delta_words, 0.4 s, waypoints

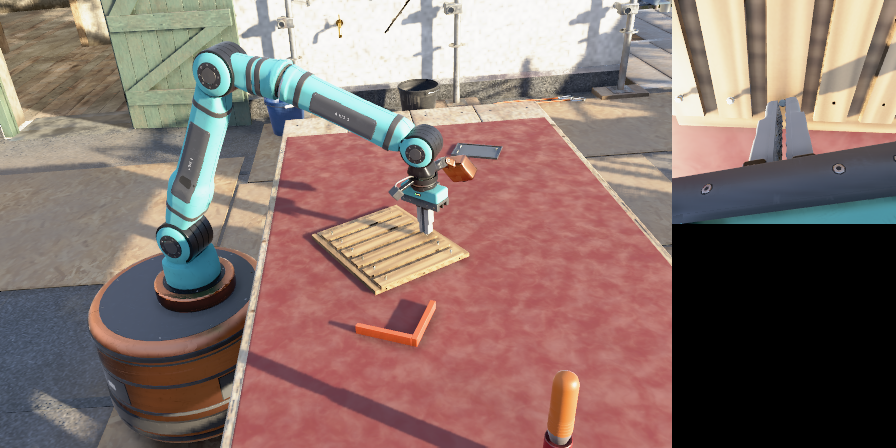R 162 792 1345, 4 100 3, -71 1 70, 6. Base. Camera 832, -4 49 87, 100 8 0

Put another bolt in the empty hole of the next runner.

R right 1 down 4 away 3 tipnear 7 tipleft 8 close 6 B500500500
